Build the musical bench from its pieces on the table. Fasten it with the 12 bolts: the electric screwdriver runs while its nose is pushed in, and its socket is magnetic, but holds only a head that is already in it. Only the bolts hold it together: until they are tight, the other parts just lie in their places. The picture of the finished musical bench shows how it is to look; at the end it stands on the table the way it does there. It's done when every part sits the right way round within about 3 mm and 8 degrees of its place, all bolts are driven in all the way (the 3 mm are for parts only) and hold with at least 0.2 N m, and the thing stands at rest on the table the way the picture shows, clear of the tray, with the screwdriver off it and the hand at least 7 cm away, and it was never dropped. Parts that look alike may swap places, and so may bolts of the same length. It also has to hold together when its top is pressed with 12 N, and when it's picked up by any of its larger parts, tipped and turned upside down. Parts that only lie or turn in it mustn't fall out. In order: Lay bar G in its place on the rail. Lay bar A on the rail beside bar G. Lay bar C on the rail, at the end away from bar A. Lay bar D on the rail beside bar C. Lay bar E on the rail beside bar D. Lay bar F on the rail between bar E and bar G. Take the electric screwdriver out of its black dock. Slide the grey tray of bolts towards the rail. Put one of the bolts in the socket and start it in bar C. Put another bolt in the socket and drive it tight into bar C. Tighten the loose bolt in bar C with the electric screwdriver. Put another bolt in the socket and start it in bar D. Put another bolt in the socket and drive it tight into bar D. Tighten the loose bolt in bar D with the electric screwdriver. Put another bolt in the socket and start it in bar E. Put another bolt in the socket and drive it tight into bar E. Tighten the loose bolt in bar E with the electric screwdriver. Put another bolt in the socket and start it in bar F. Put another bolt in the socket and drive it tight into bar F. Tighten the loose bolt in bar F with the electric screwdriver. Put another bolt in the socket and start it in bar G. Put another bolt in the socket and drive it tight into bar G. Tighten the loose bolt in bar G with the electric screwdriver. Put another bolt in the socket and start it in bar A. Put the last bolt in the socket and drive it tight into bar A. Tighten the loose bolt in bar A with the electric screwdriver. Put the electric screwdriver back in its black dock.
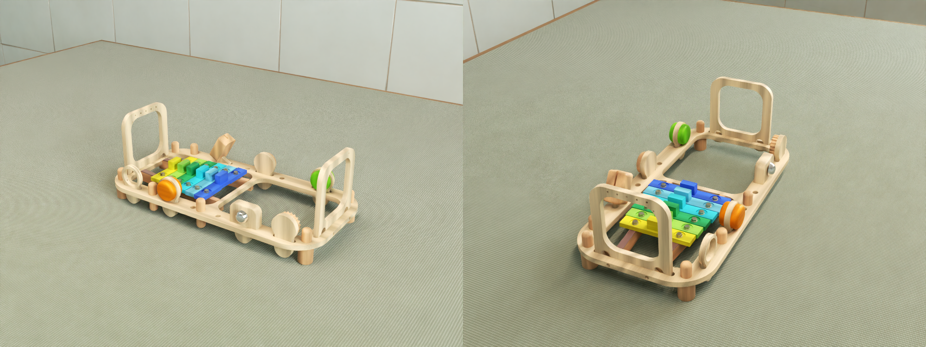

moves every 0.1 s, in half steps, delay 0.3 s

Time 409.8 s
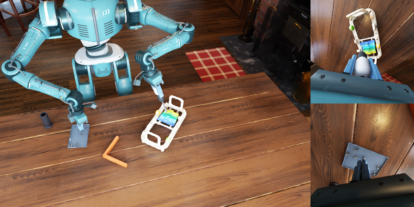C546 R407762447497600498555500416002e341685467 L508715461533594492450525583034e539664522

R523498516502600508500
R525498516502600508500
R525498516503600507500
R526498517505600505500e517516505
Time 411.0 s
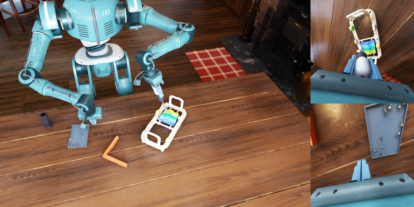C546 R425761455500598521400500502002e354699470 L508715461533594492450524583034e539664522

R525494514535546479500 L484496503506494531500
R522492510532538476500 L476494503507488537500
R522492508530532474500 L462496501506478531500
R522494506529532472500 L452498503503468524500
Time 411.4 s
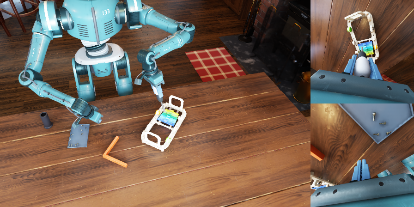C546 R430761457523590536416500554002e351703474 L507715461524597494447518583034e540664523

R520494506525530471500 L442498503501460514500
R517492505521528472500 L435500502501456506500
R517492505521528472500 L431502503500452502500
R519492503519528470500 L429504503500450500500
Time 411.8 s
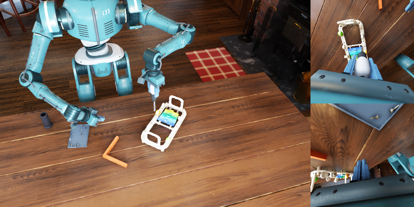C546 R435759459549574546433499574002e348709480 L499715462502600499433502574034e540666524

R521492504517528470500 L432504505500450500500e474502468
R523490504516528468500 L432504505500452500500
R527492503514526469500 L433504503500450500500
R531494504512526469500 L435508500500450500500
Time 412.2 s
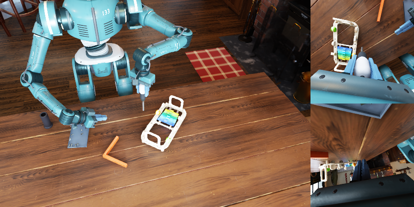C546 R438758460572554543449499586002e344715488 L485715462500600499412500547034e536669518

R538494507509522474500 L435510500500450500500
R545496512506516480500 L437510502500452502500
R549498513502510489500e523516512 L442508505498456502500
R545502512 L450506503498464500500
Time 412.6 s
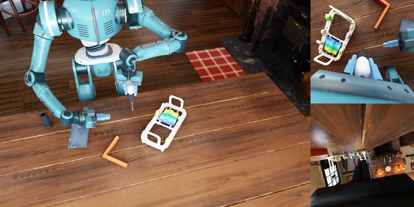C546 R444756461589532532466499594002e344722497 L472717462500600499401500513034e529670511

R532502510500500500500 L464504501500474500500
R522502506 L476502503500482500500
R511504504 L488500502
R504502501 L496498501500498500500
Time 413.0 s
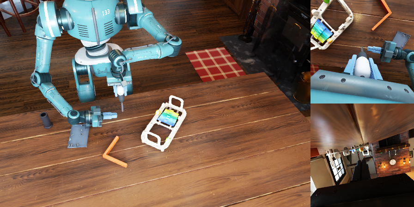C546 R453756463594523526474499597002e349726501 L460719463500600499402500482034e521673505

hold
hold
hold
hold
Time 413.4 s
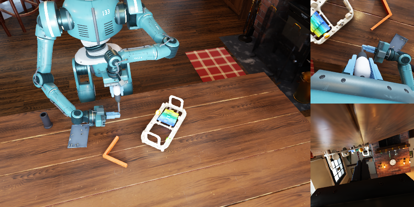C546 R456757464594523526474499596002e351727501 L456719463500600499404500474034e519673504

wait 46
L500502500
L499512504
L498520509
L499518506e503504504
L501512504
L500504502
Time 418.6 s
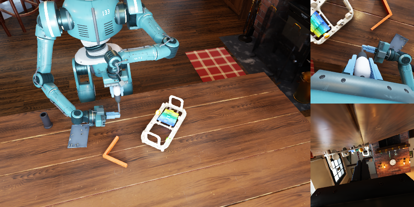C546 R456757464594523526474498596002e351727501 L456720463500600499404500474034e519674504

R500500500
hold
hold
hold
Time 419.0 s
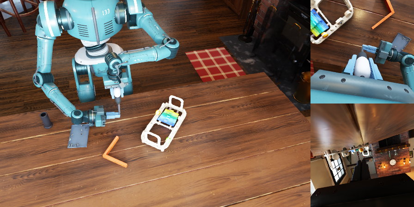C546 R456757464594523526474498596002e351726501 L456724464500600499404500474034e520675504

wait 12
L500500500
hold
L500502500
L500502498
L500502498
L498502500
hold
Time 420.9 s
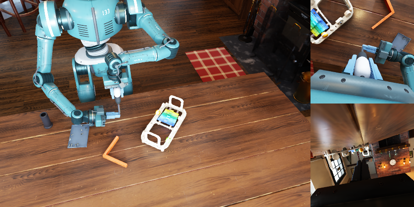C546 R456757464594523526474498596002e351726501 L456724464500600499404500474034e520675504

L500498500
hold
L500498500
hold
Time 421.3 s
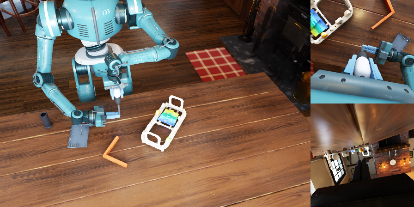C546 R456757464594523526474498596002e351726501 L456724464500600499404500474034e519675504

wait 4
L500500500
L502500500
hold
hold
L500500502
L498500502
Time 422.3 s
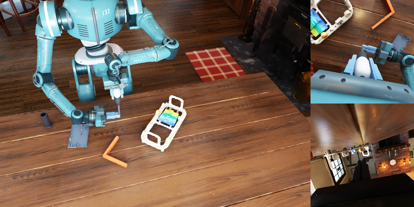C546 R456757464594523526474498596002e351726501 L456724464500600499403500474034e519675504

L496500503
L496500501
L498500498
L502500498
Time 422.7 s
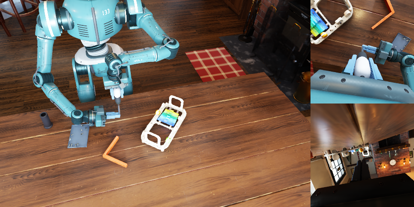C546 R456757464594523526474498596002e351726501 L456724464500600499404500474034e520675504

L504500497
hold
L500500502
hold
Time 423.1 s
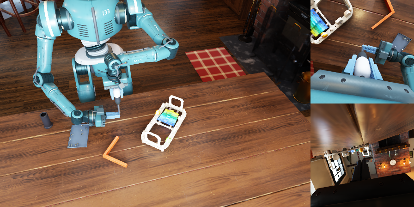C546 R456757464594523526474498596002e351726501 L456724464500600499403500474034e519675504

hold
hold
hold
hold
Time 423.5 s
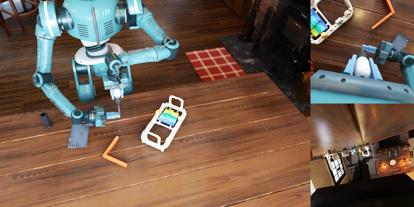C546 R456757464594523526474498596002e351726501 L456724464500600499404500474034e519675504

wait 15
L500500500500506500500
L500500500500520500500
L500500500500532500500
L500500500500538500500
L500498500500538500500
L500498500500538500500
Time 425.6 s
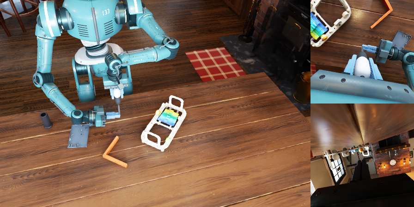C546 R456757464594523526474498596002e351726501 L456725464500600499401500483034e519675504

L502498502500538500500
L502498502500538500500
L500498498502538498500
L500498498502538498500
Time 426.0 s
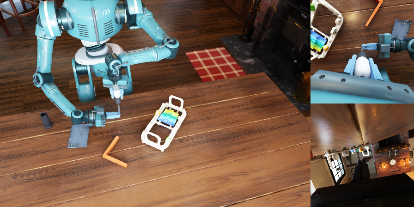C546 R456757464594523526474498596001e351726501 L456725464499600499401500511034e520675504

L500498500500538498500
L502498502498538500500
L500498500500538498500
L500498500500538498500
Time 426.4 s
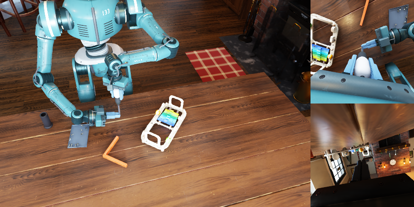C546 R456757464594523526474498596001e351726501 L456725464499600500407499538034e519674504

L500498500500538498500e502488498
L502498500500538500500
L500496500500536498500
L498496500500536498500
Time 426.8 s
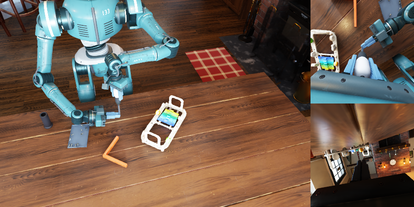C546 R456757464594523526474498596002e351726501 L455725464499600499421500562034e520673504

L498498500500532498500
L500498500500518500500
L502498500500506500500
hold
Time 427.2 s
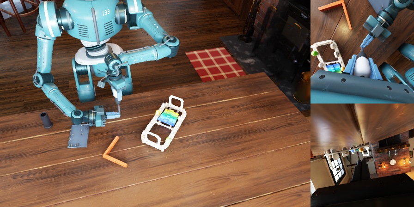C546 R456756464594523526474499596001e351727501 L455725465500600500441500580034e520672504

hold
hold
hold
hold
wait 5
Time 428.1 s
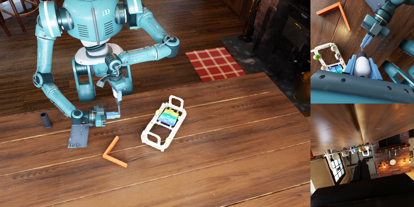C546 R456757464594523526474498596002e351727501 L455725465499600500445500583034e520672504

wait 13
R500502500500500500514
R500502500500500500507
R500500500
hold
R500498500 L498500500
hold
hold
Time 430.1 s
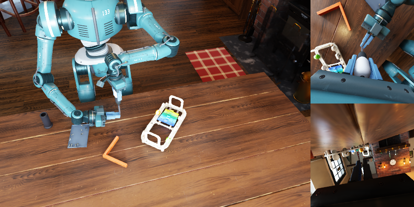C546 R456757464594523526474498596007e351727501 L455724464500600500445500583034e520672504

hold
R496500499 L500498500
R491502498 L500494500
R485502497 L500488500
R476502492 L502482500
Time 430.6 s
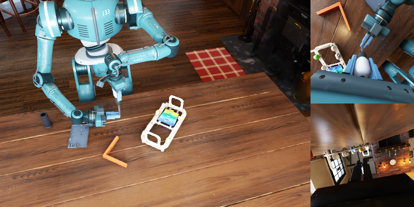C546 R456757464594523526474498596007e351727501 L455725464500600500445500583034e520672504

R466500490498498502500 L510480500
R457502490498492509500 L527476501
R453504491494484520500 L549476501
R450508493486472533500 L571478499
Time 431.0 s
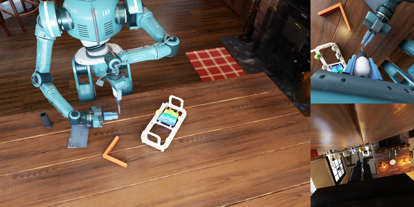C546 R452757463594523526474498596007e349726501 L455722464500600500445500583034e520671504

R448512494478458547500 L587482500
R448516492469446559500 L600482499e559484554
R447518490457440565500 L607484498
R445518488447438563500e527432430 L610486499
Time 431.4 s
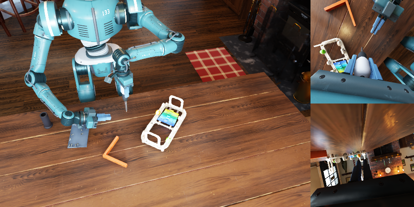C546 R442758461583541537460500591007e344721495 L467718464499600500445500583034e526669508

R446514484443436554500 L608492500
R447510480444430539500 L604500500
R451508477450422528500 L594514500
R455502478460414516500 L573528500
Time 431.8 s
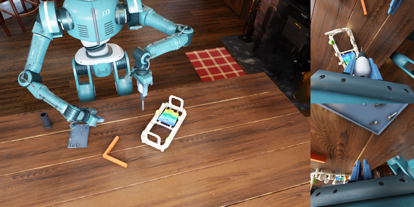C546 R431762458537583542425500566007e347708479 L489715464499600500445500583034e538666520

R460500481471410508500 L549540501
R462500485482412501500e497472484 L529546501500500500500
R465502486489412498500 L514544497
R469500486491412498500 L506532499
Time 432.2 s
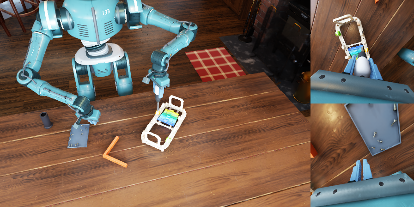C546 R422762454503598522401500514007e351700472 L507719465499600500445500583034e544666530

R469500486493412495500 L502518500
R469500486493414495500 L500506500
R468502484493414493500
R471502485495412493500
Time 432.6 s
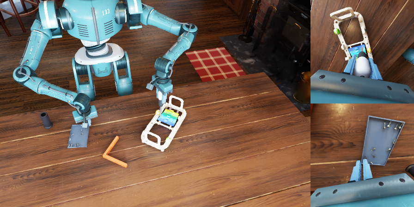C546 R415762452493599511413499451007e349695470 L510728464499600500445500583034e544670532

R471502485496412491500e467476498
R473502485498414490500
R473502487498416490500
R475504488500418492500
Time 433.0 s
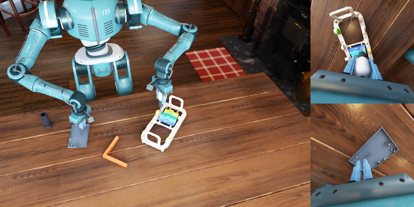C546 R408763450493600503458500409007e344692469 L510728464499600500445500583034e544670532

R478510490500424492500
R480516492501436494500
R485518495501452496500
R491516496502470498500
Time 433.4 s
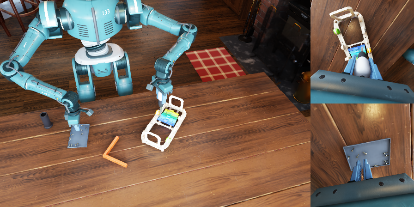C546 R402763447500600500517500402007e336687470 L510728464499600500445500583034e544670532

R496512499502484498500
hold
hold
hold
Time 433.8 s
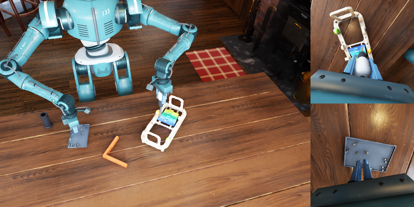C546 R399767446502600501547500411007e334687471 L510728464499600500445500583034e544670532

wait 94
L500502500
L502506500
L504508499
L504508501
L502510502
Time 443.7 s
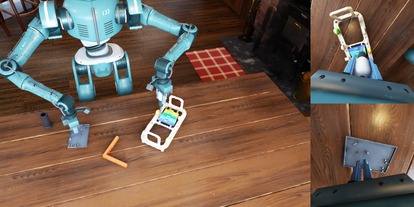C546 R399767446503600502548500412007e333687472 L510728464499600500445500583034e544670532

L502510502
L500508502
L500506502
L500506500
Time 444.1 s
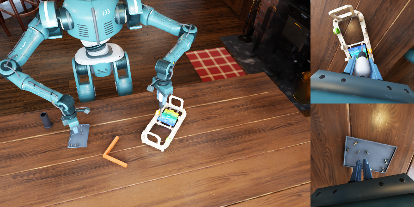C546 R399767446503600502548500412007e333687472 L511731464499600500445500583034e544671532

L500506500
L500506500
L500506500
L500506498
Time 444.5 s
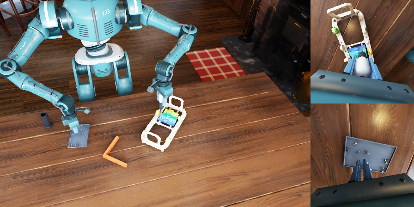C546 R399767446503600502548500412007e333687472 L511733465499600500445500583034e544672533

L500498500
hold
hold
hold
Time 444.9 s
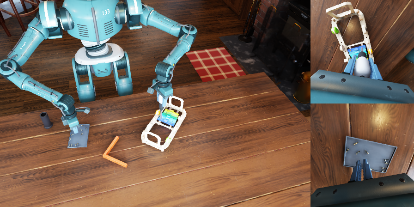C546 R399767446503600502548500412007e333687472 L511734464499600500445500583034e544672532

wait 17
L498500500
hold
hold
L500500502
hold
